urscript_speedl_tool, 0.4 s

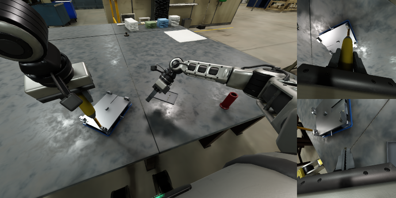R 1 389 365, -62 73 -29, 24 52 82, 2. L -205 236 214, -14 95 27, -88 0 -48, 34. Base. Head -18 47. Camera 461, 0 73 68, 100 0 0

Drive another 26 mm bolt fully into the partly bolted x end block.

speedl(in_tool([0.031, -0.058, 0.028, 0.16, 0.41, -1.00]), a=5) # right
rq_move(255) # right
speedl(in_tool([0.001, -0.001, 0.003, 0.00, 0.00, 0.00]), a=5) # left
rq_move(255) # left
set_base([0.000, 0.000, 0.000])
set_head([0.00, 0.00])
